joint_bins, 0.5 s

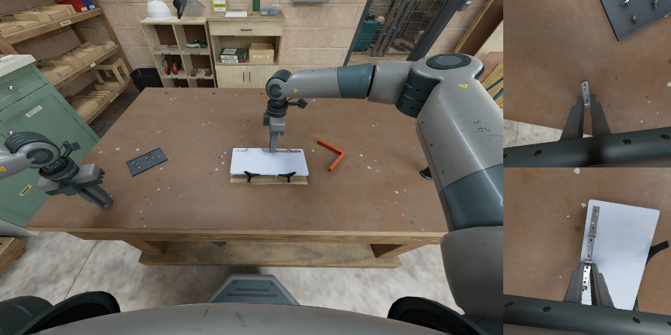R joints 98 20 -106 88 -83 77 -24, 650 -75 63, 0 -1 -100, -100 0 0, 13. L joints 110 88 -124 120 -96 78 53, 411 522 16, 0 0 -100, 35 -94 0, 13. Torso joints 597. Base. Camera 132 4 557, 64 1 -77, 2 -100 0

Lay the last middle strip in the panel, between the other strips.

127 127 127 127 127 127 128 56 128 128 128 128 128 128 128 20 128 128 128 128
